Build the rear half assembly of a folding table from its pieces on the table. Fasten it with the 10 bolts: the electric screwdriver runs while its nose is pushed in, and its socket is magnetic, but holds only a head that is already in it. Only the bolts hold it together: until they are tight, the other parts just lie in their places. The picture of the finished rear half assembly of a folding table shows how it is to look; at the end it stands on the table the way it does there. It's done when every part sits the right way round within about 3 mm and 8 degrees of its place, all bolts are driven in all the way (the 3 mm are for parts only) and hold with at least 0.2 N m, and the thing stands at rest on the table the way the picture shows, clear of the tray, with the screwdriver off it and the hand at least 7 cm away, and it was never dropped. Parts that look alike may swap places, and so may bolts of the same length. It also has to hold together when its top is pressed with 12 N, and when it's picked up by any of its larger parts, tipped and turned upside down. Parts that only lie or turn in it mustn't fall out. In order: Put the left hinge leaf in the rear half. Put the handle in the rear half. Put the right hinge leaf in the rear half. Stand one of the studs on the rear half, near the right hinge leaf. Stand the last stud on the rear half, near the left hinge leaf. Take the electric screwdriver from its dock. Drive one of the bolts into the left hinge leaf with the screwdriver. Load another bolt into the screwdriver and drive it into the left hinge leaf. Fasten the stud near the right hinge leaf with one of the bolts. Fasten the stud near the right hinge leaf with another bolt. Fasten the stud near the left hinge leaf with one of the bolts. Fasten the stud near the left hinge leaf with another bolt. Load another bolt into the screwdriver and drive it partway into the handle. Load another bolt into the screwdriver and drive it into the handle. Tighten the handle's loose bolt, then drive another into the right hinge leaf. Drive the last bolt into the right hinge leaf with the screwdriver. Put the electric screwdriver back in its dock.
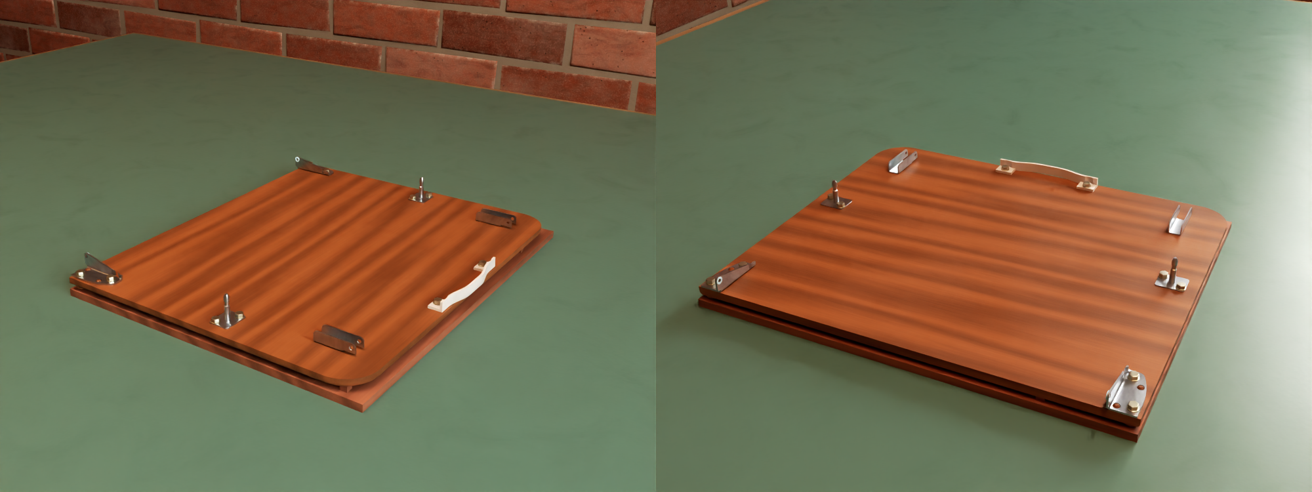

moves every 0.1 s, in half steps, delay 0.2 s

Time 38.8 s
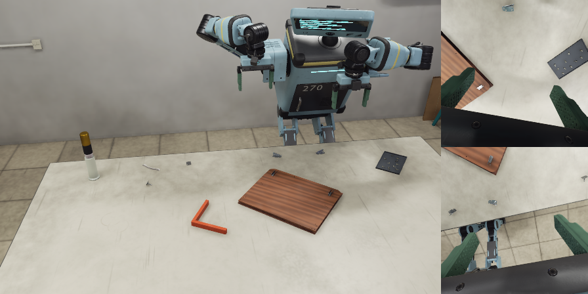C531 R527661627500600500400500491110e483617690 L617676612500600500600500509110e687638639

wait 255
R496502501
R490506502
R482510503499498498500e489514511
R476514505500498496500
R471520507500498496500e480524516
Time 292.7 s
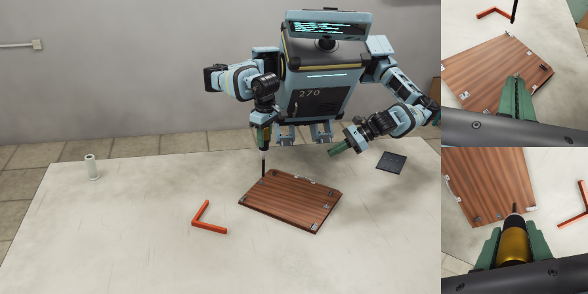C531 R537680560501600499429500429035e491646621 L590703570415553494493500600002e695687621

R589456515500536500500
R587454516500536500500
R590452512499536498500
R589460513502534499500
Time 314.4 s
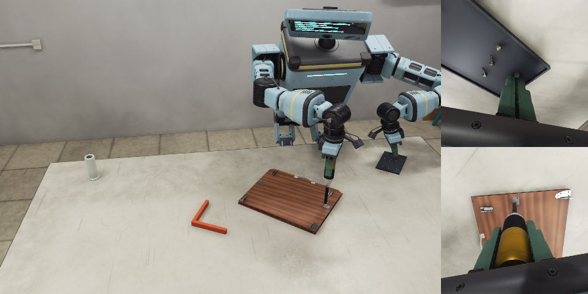C531 R586705544501600499456500410035e535654603 L681745628531595498508500600002e736677652

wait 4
R500500500
R500504500
R498504501
R498504501
hold
R500502500
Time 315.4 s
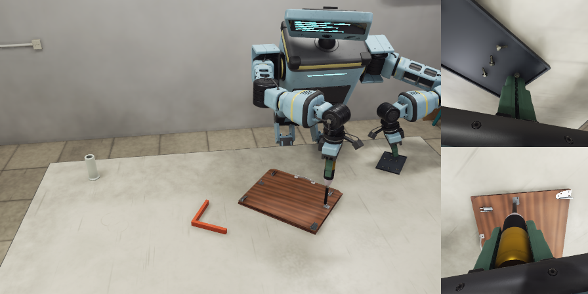C531 R586706544501600499456500410035e534654603 L681745628531595498508500600002e736677652

hold
R501502502
R501504502
hold
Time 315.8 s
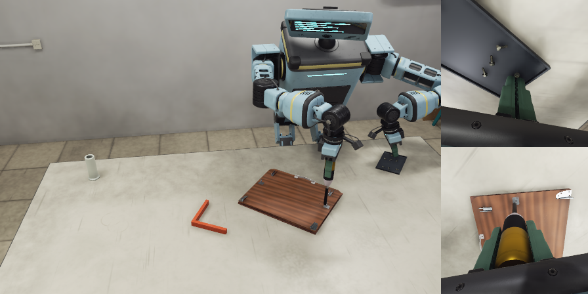C531 R586707544501600499456500410035e534655603 L681745628531595498508500600002e736677652

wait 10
L500498500
R502502499 L501482497
R503502501 L497462493499500503500
R501502502 L479444480497500510500
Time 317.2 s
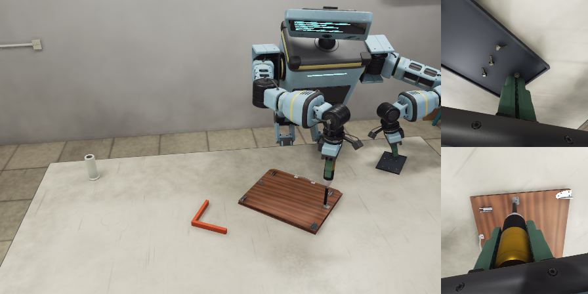C531 R586707544500600499456499410035e535655603 L681743628531595498508500600002e736676652

R496500501 L459436466499498520500
R497500499 L438446449499498530500
R499500498 L424462435497496537500
R500500500 L414468428497496542500e480494469
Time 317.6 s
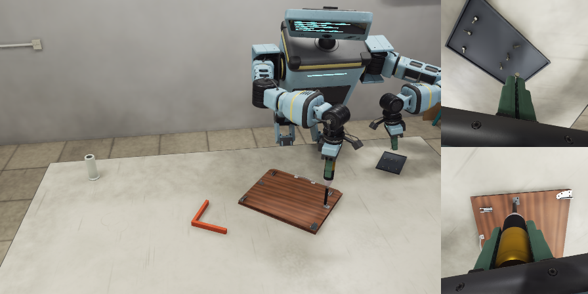C531 R586707544501600499456500410035e534655603 L670730619514599497507503600002e736671649

R499502503 L411466429497496542500
L407466431497496542500
R498502501 L406470433497496542500
L407472435499496541500
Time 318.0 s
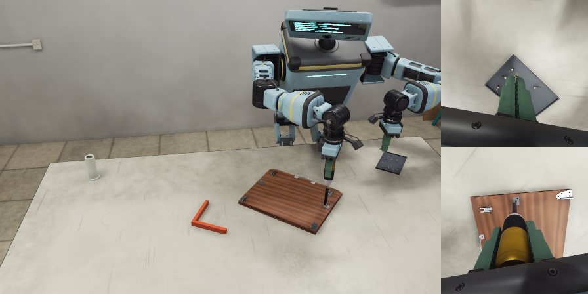C531 R586707545501600499456499410035e534655603 L653723606487599495503505600002e730671642

L404468438499496541500e464514467
R500504500 L402466441499496541500
R500506500 L403464443499496541500
R500510500 L404466445501496540500
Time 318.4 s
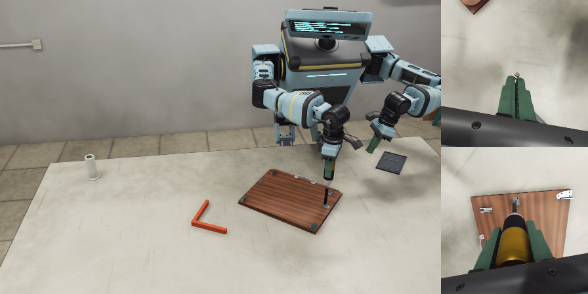C531 R586707545501600499456500410035e534655603 L630715591454589494498506600002e722675634

R500514500 L403466447501496540500
L403468447500498539500
L403466447500498539500
R500510500 L408470450501496536500e439526474
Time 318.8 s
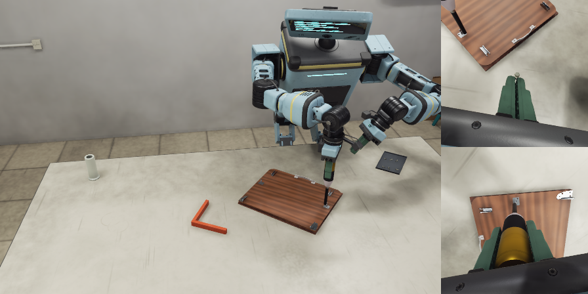C531 R586708545501600499456499410035e534655603 L609707579431572494495504600002e710681627

L416472453502496533500
L436480462501498525500
L460490473500498517500
L480496486499498509500
